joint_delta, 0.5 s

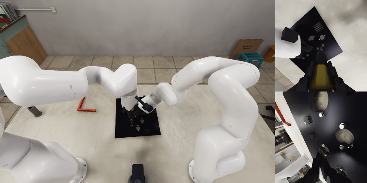R joints 15 23 13 130 70 46 -30, 397 2 42, -25 70 -67, -14 -71 -69, 7. L joints 35 -12 11 135 3 56 103, 332 40 195, 0 -1 -100, -86 51 -1, 33. Camera -82 0 806, 66 0 -75, 0 -100 0

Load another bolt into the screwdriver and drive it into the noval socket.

R502507500499501497500499 L500502500509502488499467
